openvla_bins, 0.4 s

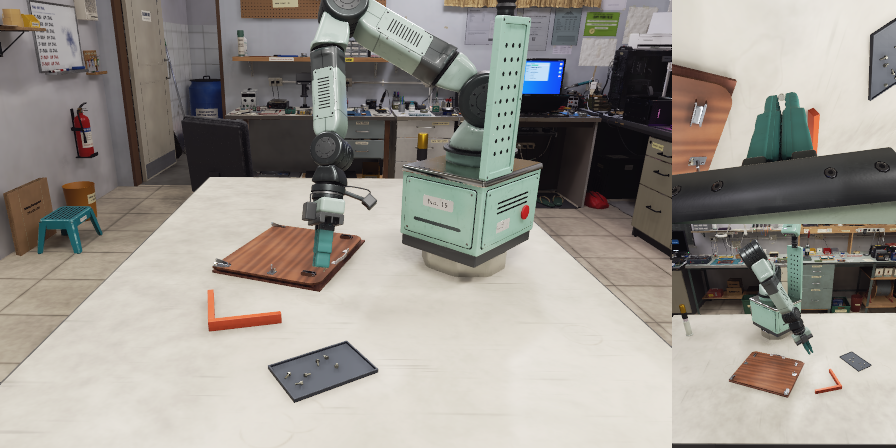R -29 75 1021, -10 99 -11, 30 -8 -95, 6. Camera 487, 1 -94 -33

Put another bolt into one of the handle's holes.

130 122 168 158 153 108 12
